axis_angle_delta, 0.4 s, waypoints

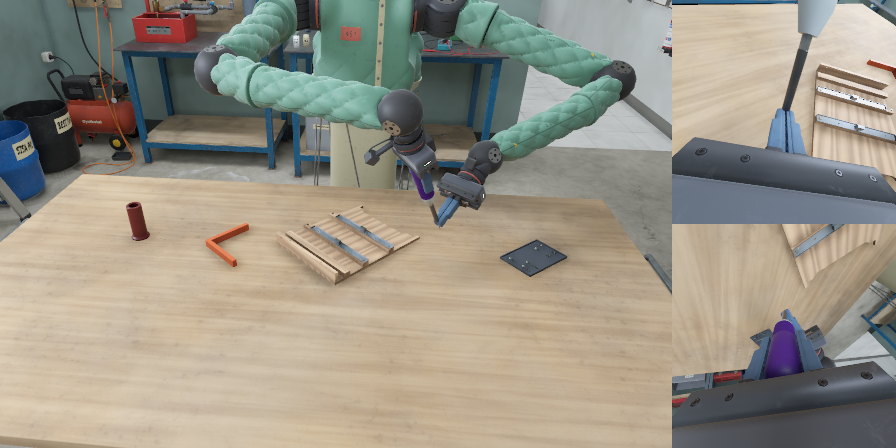R 789 173 255, -37 30 -88, -83 -53 17, 33. L 719 231 116, 64 -54 -55, -64 -77 1, 1. Base. Camera 1798 81 760, -85 -9 -53, -10 99 0

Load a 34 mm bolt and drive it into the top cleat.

right position: 0.1 -0.1 0.2; rotation: 0.07 0.90 0.43 0.2; gripper: 0.0
left position: 0.1 -0.1 0.2; rotation: -0.54 -0.81 0.24 0.4; gripper: 0.3
base: 0.0 0.0 0.0
